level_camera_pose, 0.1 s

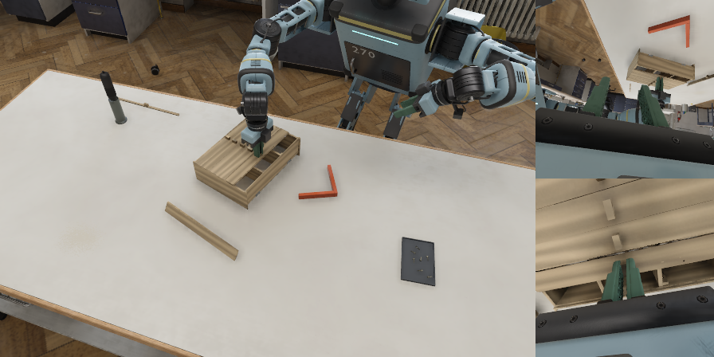R -51 1002 997, 0 100 0, 60 0 80, 7. L 386 804 974, -58 71 39, -56 0 -83, 43. Base. Camera 1107, -1 75 66, 100 2 0
R487751499500600500560500580007 L597701493442571539444500417043 B500500500

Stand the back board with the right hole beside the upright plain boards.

R487751499500600500560500580000
